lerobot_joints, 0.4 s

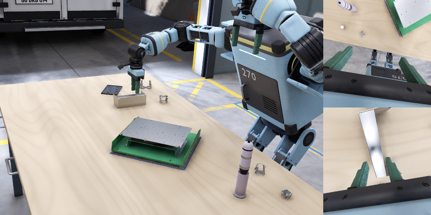R joints 107 76 -99 89 -91 73 12, 458 -527 851, 0 2 -100, 1 -100 -2, 40. L joints 140 35 -66 111 128 -115 90, 334 149 1244, 0 0 -100, 0 -100 0, 110. Torso joints 431. Base. Camera 1233 1178 1546, -45 -81 -39, -89 46 6
{"right_j1.pos": 106.6, "right_j2.pos": 76.3, "right_j3.pos": -99.2, "right_j4.pos": 89.1, "right_j5.pos": -90.6, "right_j6.pos": 73.0, "right_j7.pos": 12.3, "right_grip.pos": 37, "left_j1.pos": 140.3, "left_j2.pos": 34.7, "left_j3.pos": -65.8, "left_j4.pos": 111.1, "left_j5.pos": 127.9, "left_j6.pos": -115.3, "left_j7.pos": 90.0, "left_grip.pos": 100, "t1.pos": 430.9, "forward.pos": 0.0, "left.pos": 0.0, "turn_left.pos": 0.0}

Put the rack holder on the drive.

{"right_j1.pos": 106.3, "right_j2.pos": 76.3, "right_j3.pos": -99.2, "right_j4.pos": 88.9, "right_j5.pos": -90.8, "right_j6.pos": 72.8, "right_j7.pos": 13.2, "right_grip.pos": 37, "left_j1.pos": 140.4, "left_j2.pos": 34.7, "left_j3.pos": -65.8, "left_j4.pos": 111.0, "left_j5.pos": 127.9, "left_j6.pos": -115.3, "left_j7.pos": 90.0, "left_grip.pos": 100, "t1.pos": 430.9, "forward.pos": -0.2, "left.pos": -0.2, "turn_left.pos": 0.0}
